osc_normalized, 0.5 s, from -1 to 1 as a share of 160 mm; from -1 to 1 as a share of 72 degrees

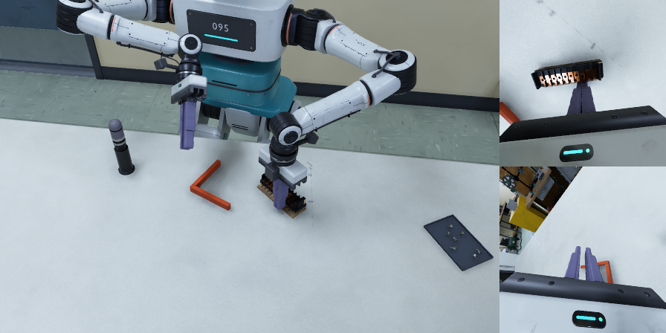R 454 23 173, 75 25 -61, -33 -66 -67, 12. L 440 274 24, 1 0 -100, 52 86 1, 0. Base. Camera 1229 467 961, -67 -24 -70, -33 94 0

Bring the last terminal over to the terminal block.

[0.000, 0.000, 0.000, 0.000, 0.000, 0.000, 0.81, 0.007, -0.003, 0.043, 0.000, 0.000, 0.000, 1.00, 0.000, 0.000, 0.000]
